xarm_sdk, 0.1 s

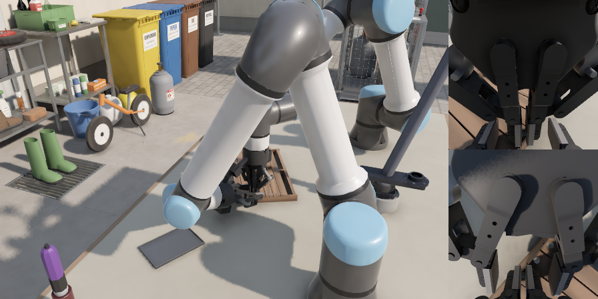R 357 132 812, 1 0 -100, 91 -42 1, 5. L 365 144 807, -45 -83 -34, -88 48 1, 54. Camera 72 1046 1454, 34 -82 -47, -93 -38 -2
right.set_servo_cartesian([357.3, 131.7, 811.7, 179.6, -0.1, 65.0])
right.set_gripper_position(47)
left.set_servo_cartesian([364.9, 144.0, 806.7, 178.8, -70.3, -117.5])
left.set_gripper_position(539)

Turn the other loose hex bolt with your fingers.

right.set_servo_cartesian([356.2, 129.7, 789.7, 179.9, 0.2, 65.1])
right.set_gripper_position(0)
left.set_servo_cartesian([364.6, 146.2, 807.5, 179.9, -70.3, -113.8])
